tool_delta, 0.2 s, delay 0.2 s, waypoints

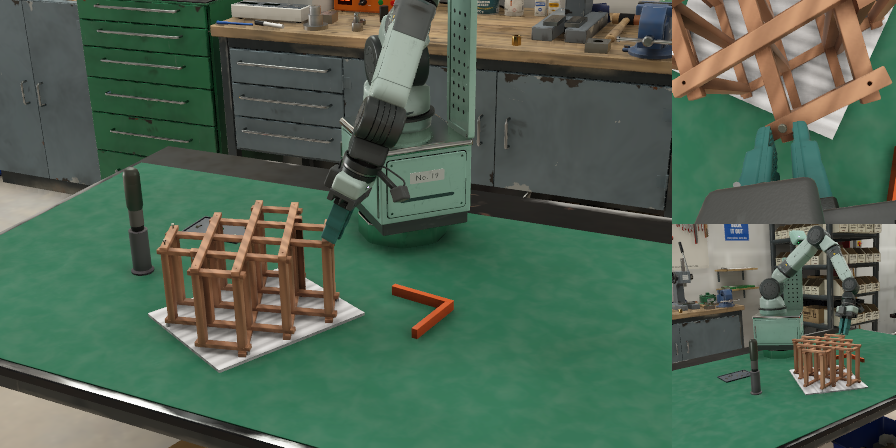R -30 711 1612, -39 92 5, 35 9 93, 16. Camera 896, -1 40 92, 100 3 0

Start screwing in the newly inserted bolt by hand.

R501500500499497500499
